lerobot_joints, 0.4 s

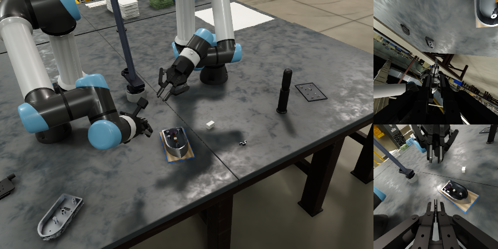R joints 0 20 91 60 55 -130, 481 -146 219, -64 57 -51, 76 52 -37, 2. L joints 21 6 137 199 49 9, 412 -24 251, 35 -83 -43, 67 54 -50, 17. Camera 1306 -401 865, -70 36 -62, 49 87 -5
{"right_j1.pos": -0.1, "right_j2.pos": 20.5, "right_j3.pos": 90.9, "right_j4.pos": 59.9, "right_j5.pos": 54.7, "right_j6.pos": -129.9, "right_grip.pos": 3, "left_j1.pos": 20.7, "left_j2.pos": 6.1, "left_j3.pos": 137.3, "left_j4.pos": 198.8, "left_j5.pos": 49.3, "left_j6.pos": 9.4, "left_grip.pos": 20}

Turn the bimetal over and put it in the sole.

{"right_j1.pos": 0.2, "right_j2.pos": 22.7, "right_j3.pos": 88.6, "right_j4.pos": 49.1, "right_j5.pos": 50.9, "right_j6.pos": -130.0, "right_grip.pos": 0, "left_j1.pos": 26.1, "left_j2.pos": 17.7, "left_j3.pos": 132.2, "left_j4.pos": 212.3, "left_j5.pos": 51.6, "left_j6.pos": 14.4, "left_grip.pos": 20}
